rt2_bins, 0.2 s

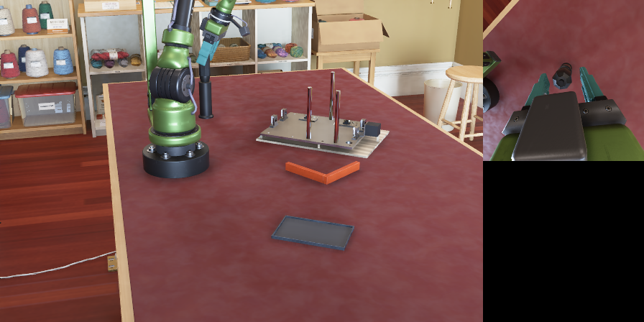R 147 390 189, -35 17 -92, 45 89 0, 62. Camera -162 -1522 617, 20 91 -37, 98 -22 -1

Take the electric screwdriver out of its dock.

0 123 130 115 128 128 128 86
